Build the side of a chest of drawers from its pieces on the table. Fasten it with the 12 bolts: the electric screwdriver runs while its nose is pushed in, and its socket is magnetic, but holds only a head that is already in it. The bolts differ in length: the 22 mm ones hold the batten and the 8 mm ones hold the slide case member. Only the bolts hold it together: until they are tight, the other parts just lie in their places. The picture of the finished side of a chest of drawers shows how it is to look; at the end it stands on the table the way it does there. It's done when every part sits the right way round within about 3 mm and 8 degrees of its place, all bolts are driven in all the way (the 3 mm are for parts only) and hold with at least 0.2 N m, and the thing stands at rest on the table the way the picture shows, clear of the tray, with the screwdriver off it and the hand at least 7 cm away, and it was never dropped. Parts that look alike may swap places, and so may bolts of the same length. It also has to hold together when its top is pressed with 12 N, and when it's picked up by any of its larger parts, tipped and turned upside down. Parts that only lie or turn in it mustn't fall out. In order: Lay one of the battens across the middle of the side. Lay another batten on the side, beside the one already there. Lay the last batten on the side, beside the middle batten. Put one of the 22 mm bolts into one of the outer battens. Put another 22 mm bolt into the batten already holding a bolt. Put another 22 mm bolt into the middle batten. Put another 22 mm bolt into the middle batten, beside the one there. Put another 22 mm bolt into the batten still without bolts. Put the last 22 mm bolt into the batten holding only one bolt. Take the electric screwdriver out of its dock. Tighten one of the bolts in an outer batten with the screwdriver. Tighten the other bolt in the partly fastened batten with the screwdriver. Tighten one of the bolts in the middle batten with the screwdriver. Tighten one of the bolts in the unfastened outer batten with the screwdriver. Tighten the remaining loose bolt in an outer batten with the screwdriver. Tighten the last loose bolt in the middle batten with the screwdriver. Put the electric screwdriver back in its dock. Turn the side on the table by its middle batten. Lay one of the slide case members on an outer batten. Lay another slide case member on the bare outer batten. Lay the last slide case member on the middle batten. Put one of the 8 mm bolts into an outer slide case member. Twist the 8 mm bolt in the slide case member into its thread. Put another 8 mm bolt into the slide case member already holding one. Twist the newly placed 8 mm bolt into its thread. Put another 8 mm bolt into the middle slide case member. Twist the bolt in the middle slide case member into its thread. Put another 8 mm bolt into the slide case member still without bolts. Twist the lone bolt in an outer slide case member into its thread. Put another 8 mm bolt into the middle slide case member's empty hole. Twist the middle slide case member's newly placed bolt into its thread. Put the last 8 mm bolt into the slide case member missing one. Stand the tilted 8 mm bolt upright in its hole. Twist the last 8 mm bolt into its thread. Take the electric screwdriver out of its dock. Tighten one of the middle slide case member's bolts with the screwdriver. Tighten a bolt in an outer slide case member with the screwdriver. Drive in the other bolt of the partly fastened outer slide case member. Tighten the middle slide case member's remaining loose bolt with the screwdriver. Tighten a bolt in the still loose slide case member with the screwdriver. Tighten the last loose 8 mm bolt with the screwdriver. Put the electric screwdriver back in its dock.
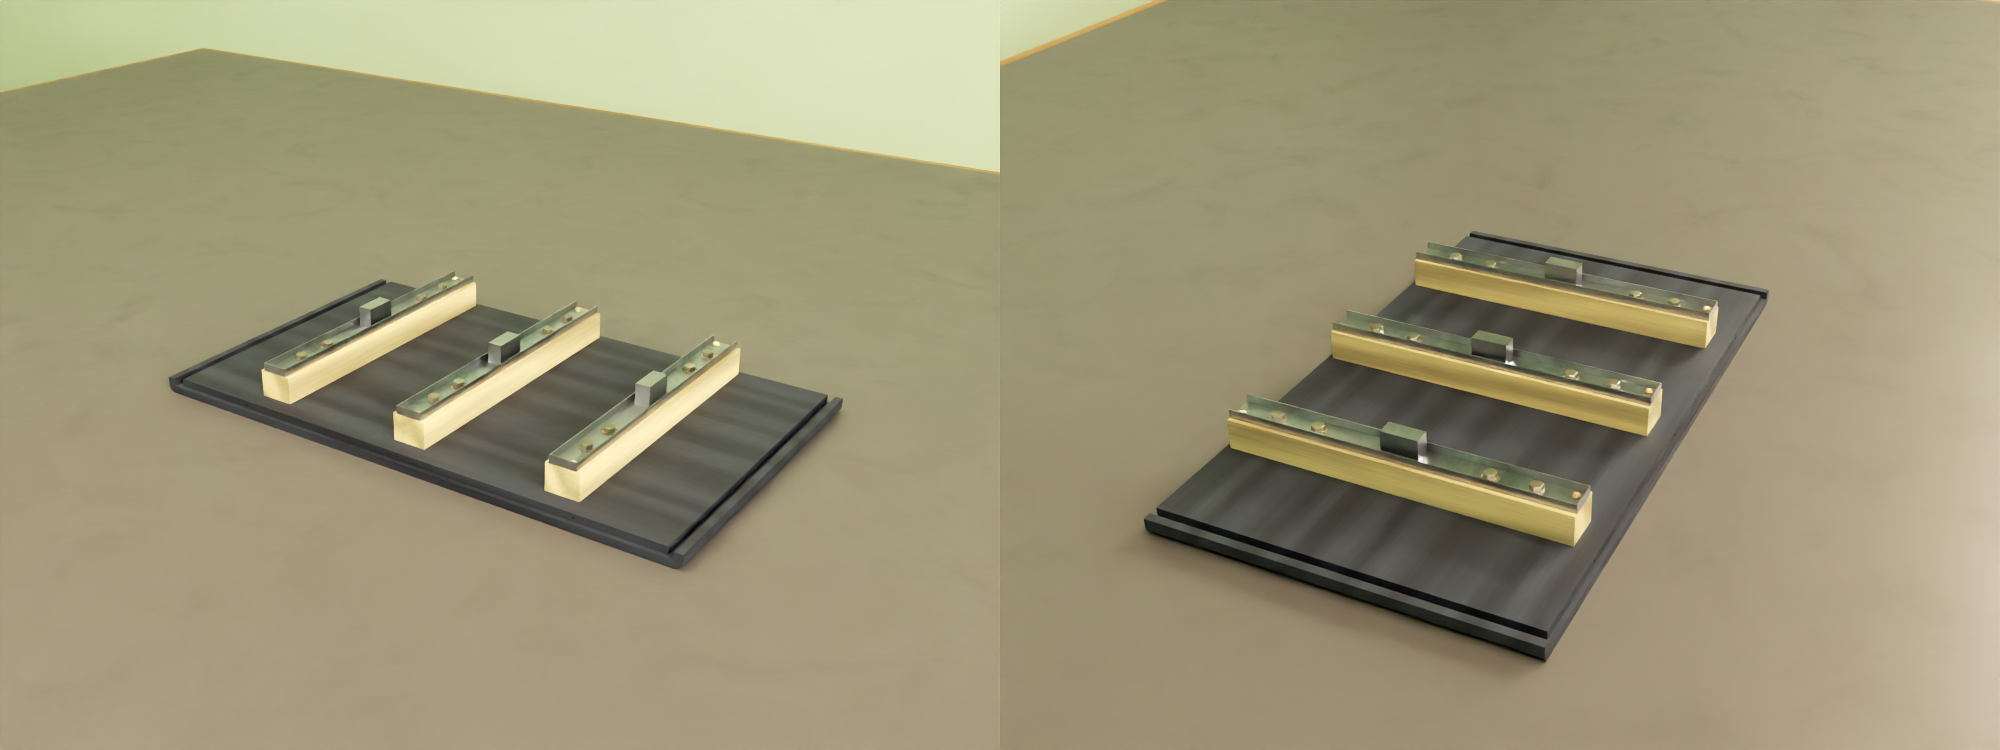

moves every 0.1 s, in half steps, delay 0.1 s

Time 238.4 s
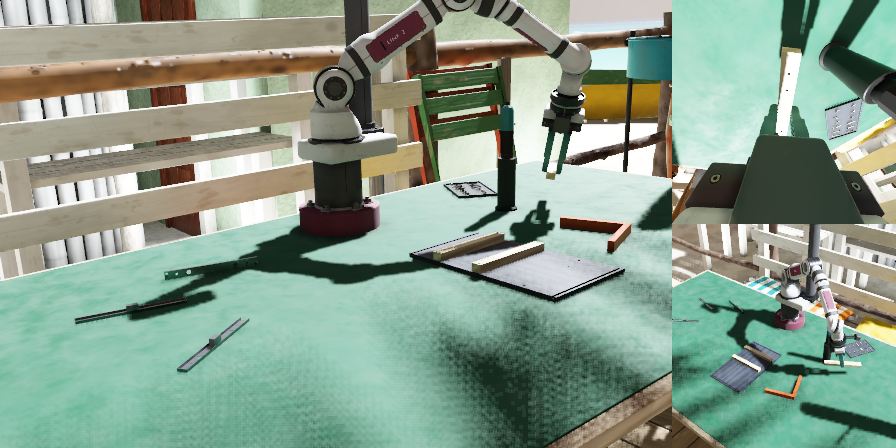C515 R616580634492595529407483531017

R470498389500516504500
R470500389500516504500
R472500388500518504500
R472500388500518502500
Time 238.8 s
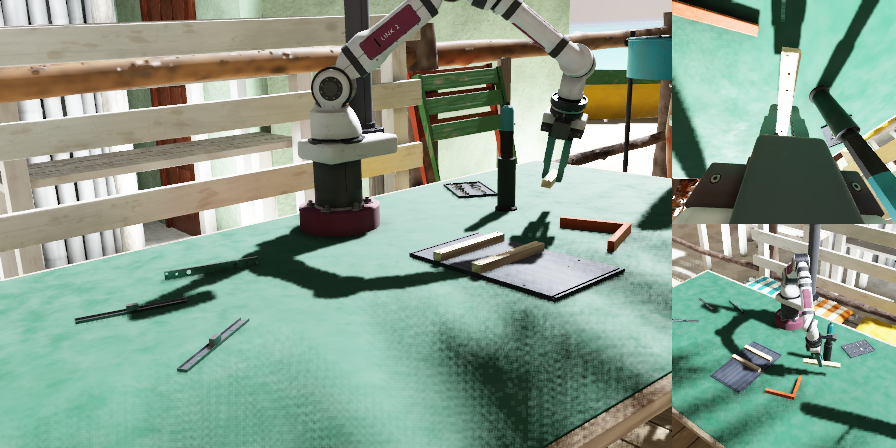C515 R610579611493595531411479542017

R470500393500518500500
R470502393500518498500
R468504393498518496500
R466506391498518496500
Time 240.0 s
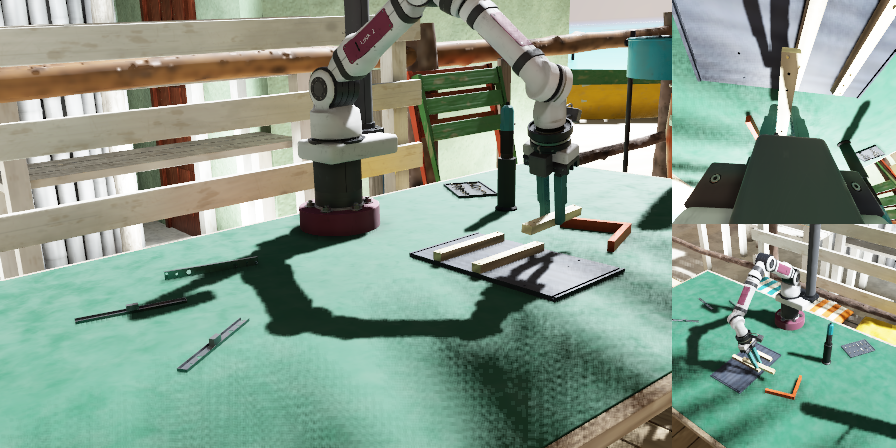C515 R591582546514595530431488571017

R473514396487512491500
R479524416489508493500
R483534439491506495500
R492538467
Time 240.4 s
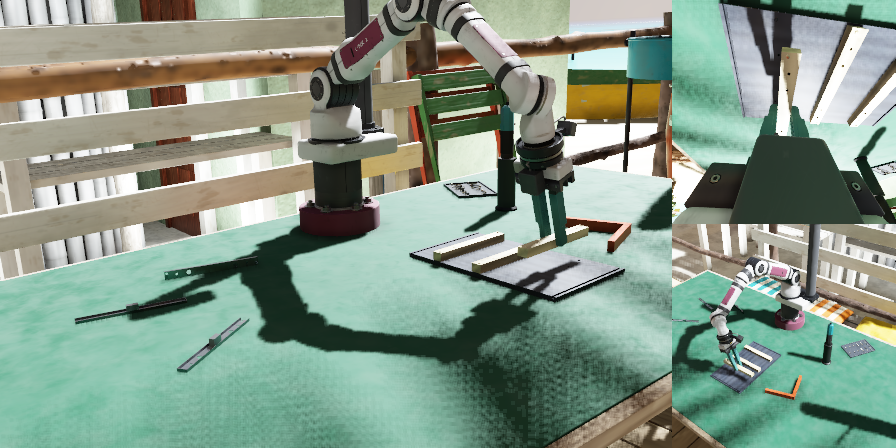C515 R585586522522595522437497578017

R499536486498502498500
R500522496
hold
hold
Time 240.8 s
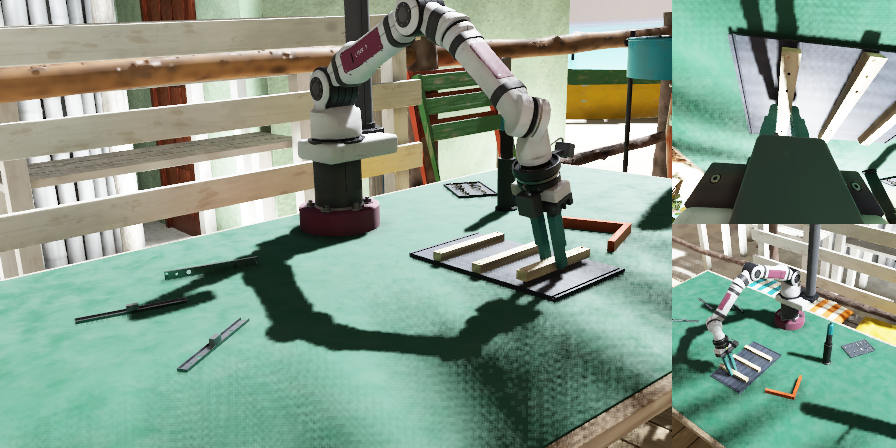C515 R584593518524595520438499579017

hold
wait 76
R500504500
R498508500
R498510500
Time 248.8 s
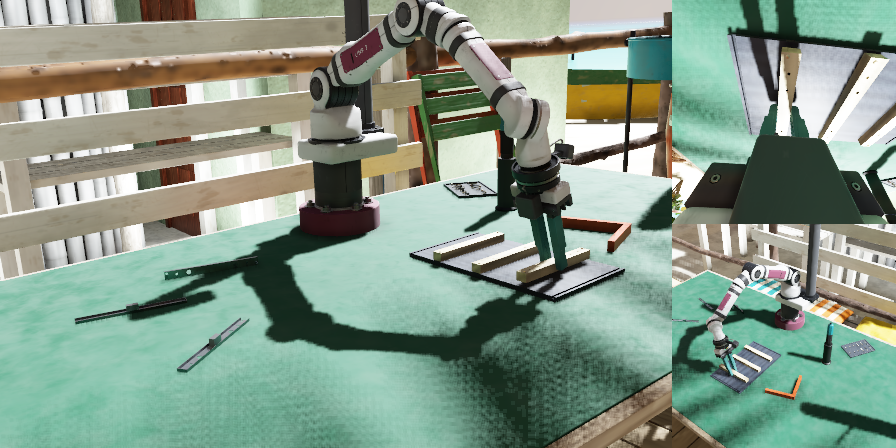C515 R584593518524595519438500579017

R498508500
hold
hold
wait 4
R500500500500500498500
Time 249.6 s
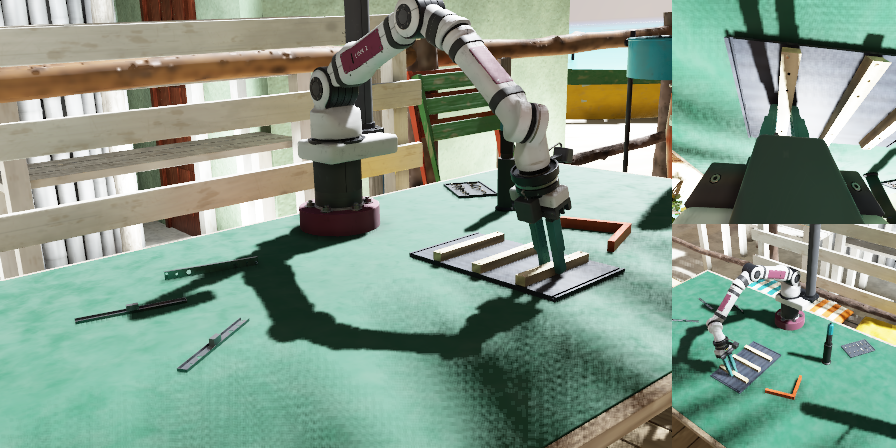C515 R584595518524595519438500579017

hold
hold
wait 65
R500500500500500500521
hold
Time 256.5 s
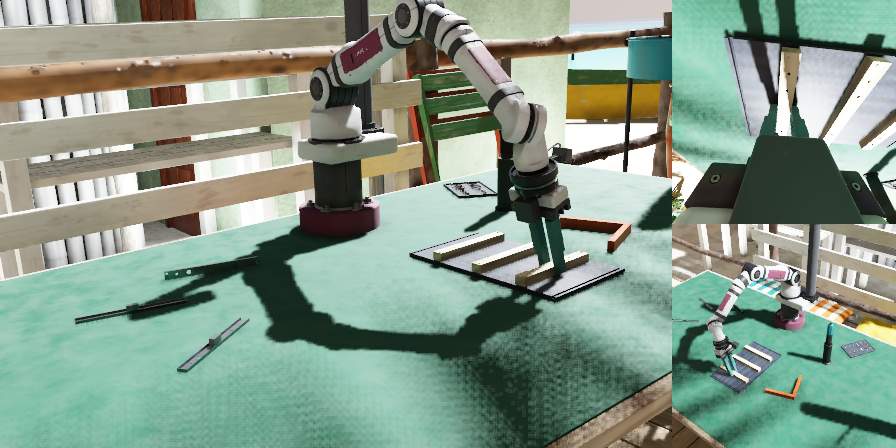C515 R584595518525595519438500579017

hold
hold
hold
hold
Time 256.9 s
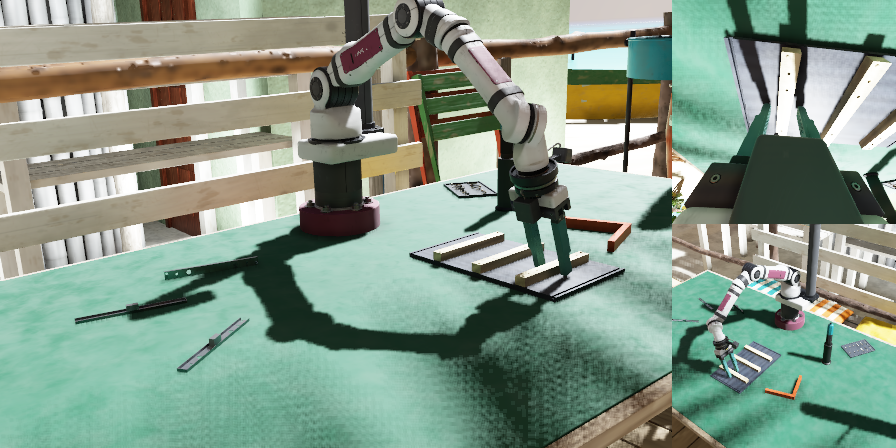C515 R584595518525595519438500579038

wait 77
R500492500
R500480500
R511470509498494500500
R531466525494486501500
R551474543492478501483
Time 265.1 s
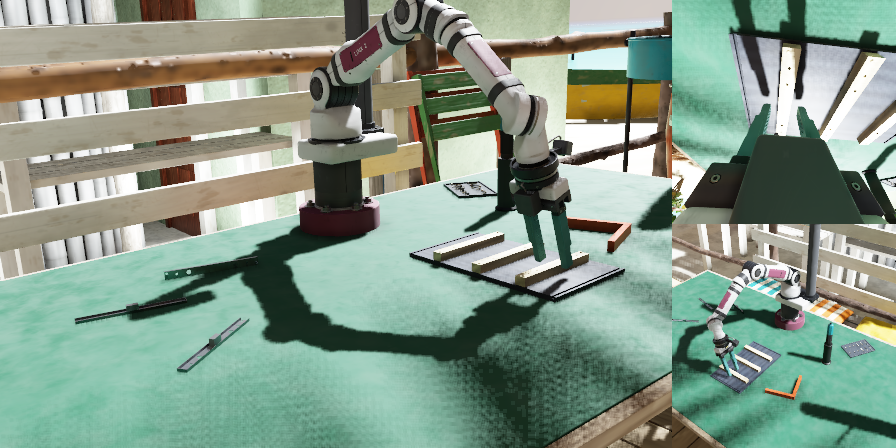C515 R585591518525595519437501578038

R568490557490470501500
R577498566488464499476
R580498572486464500500
R578498574486464498497
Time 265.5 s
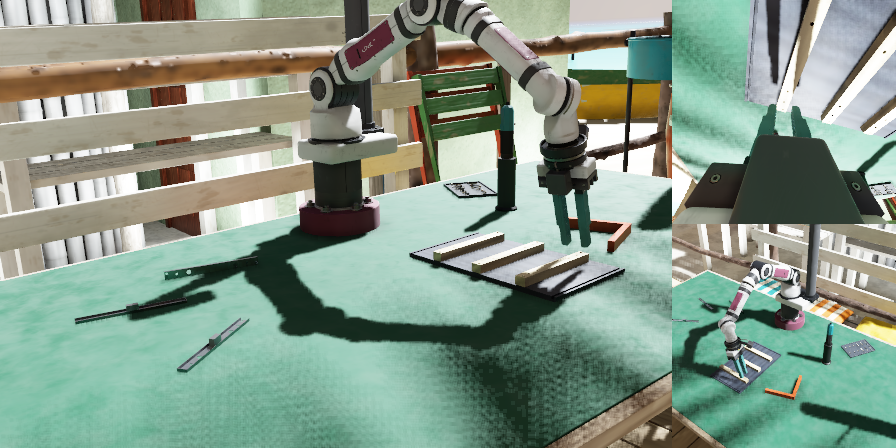C515 R598588530520597516422506563015

R575498578488464497500
R567500583490462497500
R562502588488462497500
R558502592488464497500
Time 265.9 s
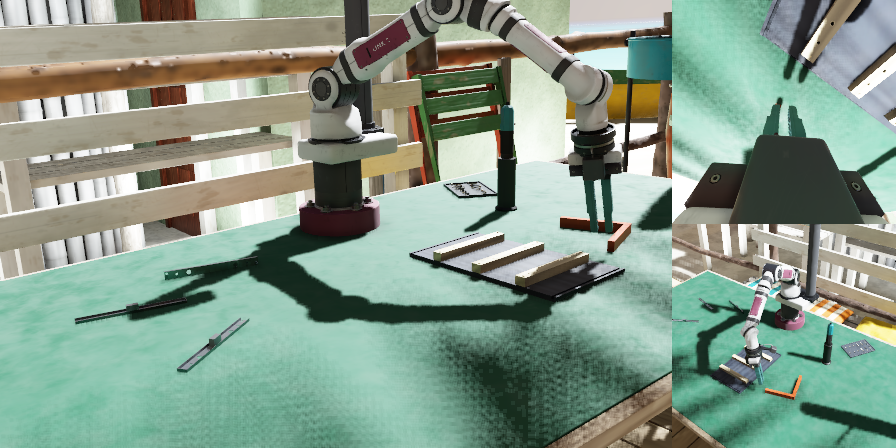C515 R612587544517598512410511542012

R554500593490464497500
R548500593489462495500
R544500596489462495500
R539502600490464497500
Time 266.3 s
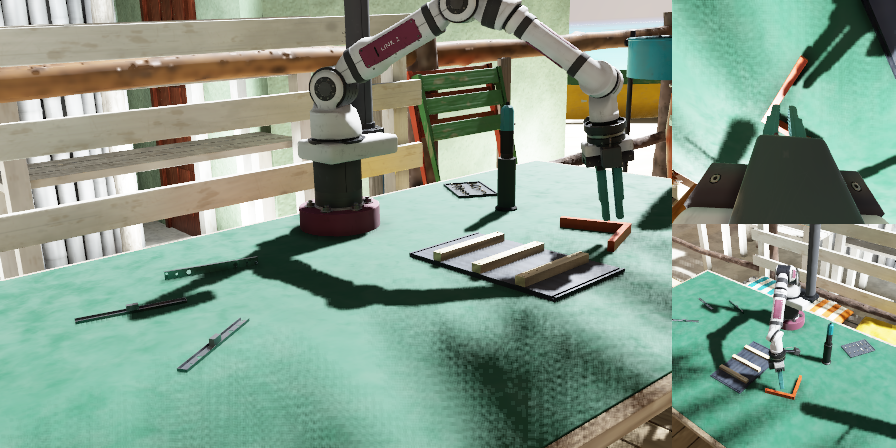C515 R625588566516598506402516511012

R533504603490464497500
R527504606490462497500
R520502609492462497500
R510502610492462497500
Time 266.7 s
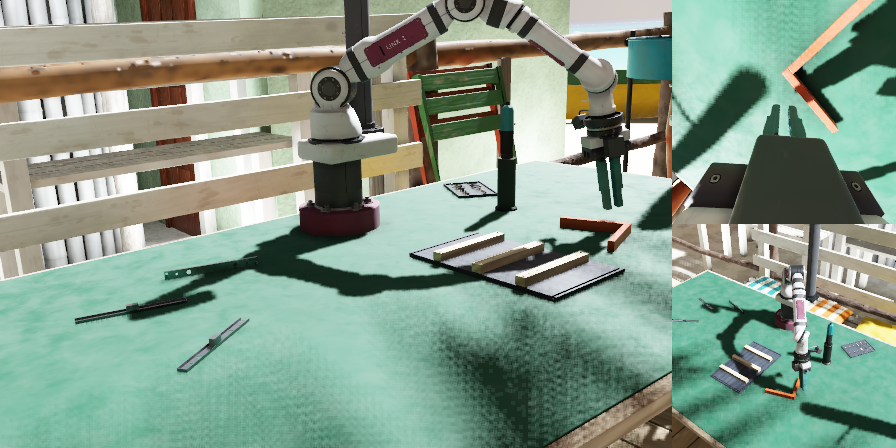C515 R633588588517599502403517482012

R502502608492462497500
R495502607492462497500
R491500608492462497500
R485500608492462497500
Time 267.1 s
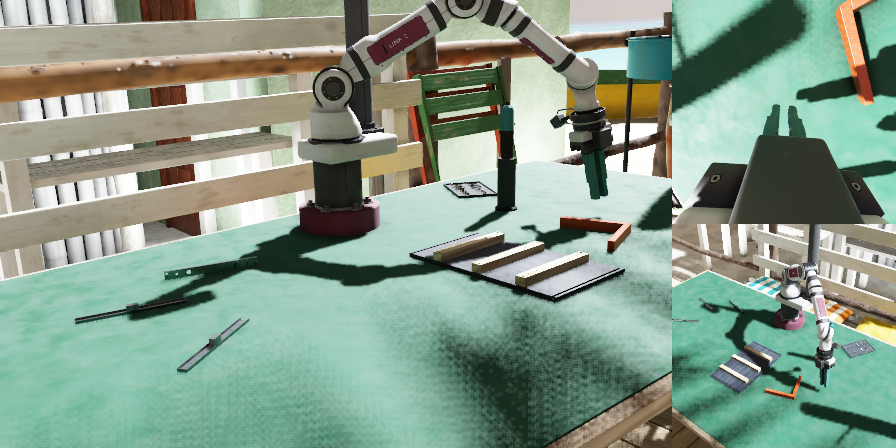C515 R634589611519598500413517454012

R477500605494462499500
R471498602494462499500
R464498600494460499500
R454498599492460499500
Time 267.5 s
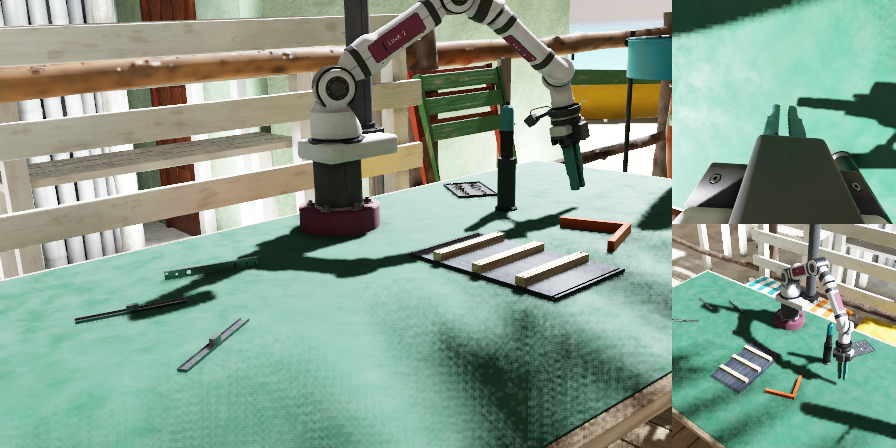C515 R629588634521598499429514431012

R448500598492462499500
R442502593494462501500
R437502587494460501500
R432502582494460501500
